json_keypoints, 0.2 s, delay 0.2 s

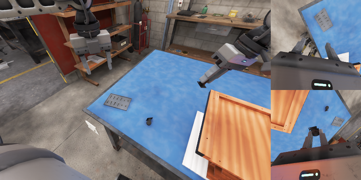R 491 -97 1034, 0 36 -93, -59 76 29, 23. L 385 284 1053, 0 -1 -100, 71 -71 0, 68. Base. Head 22 45. Camera 116 30 1280, 66 26 -71, 37 -93 0
{"right": {"points": [491.1, -139.7, 1146.3, 504.0, -113.1, 1028.0, 478.7, -80.4, 1040.5]}, "left": {"points": [385.4, 285.2, 1172.9, 416.7, 253.2, 1053.1, 354.1, 315.6, 1052.7]}, "base": [0.0, 0.0, 0.000], "head": [0.381, 0.784]}

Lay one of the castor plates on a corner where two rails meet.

{"right": {"points": [520.0, -152.5, 1143.6, 522.4, -141.1, 1023.8, 518.2, -121.8, 1027.2]}, "left": {"points": [385.7, 284.7, 1172.5, 417.6, 252.4, 1052.6, 353.7, 316.4, 1052.5]}}
